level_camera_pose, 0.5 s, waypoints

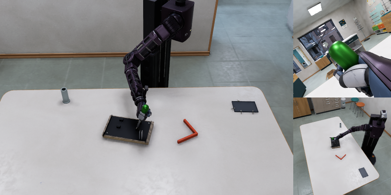R 32 1135 1124, 75 21 -63, -62 -12 -77, 0, tips 30 54 86, 17 31 58, 5 29 58, -8 26 54, -18 25 52. Base. Camera 1328, 0 66 75, 100 -1 0
R508784531575521437438488423000t500500500i500500500m500500500r500500500l500500500 B500500500

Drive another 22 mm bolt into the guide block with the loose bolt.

R502781536576503435436487424000t499502498i500509488m500510492r499510493l500508487
